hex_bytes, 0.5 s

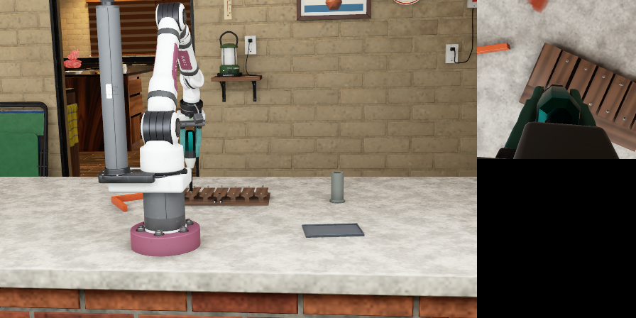R -158 334 1929, -8 95 29, 97 1 24, 33. Camera 487, 0 18 98, 100 2 0

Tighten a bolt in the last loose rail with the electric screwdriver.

7FB7FA815800800800FEB
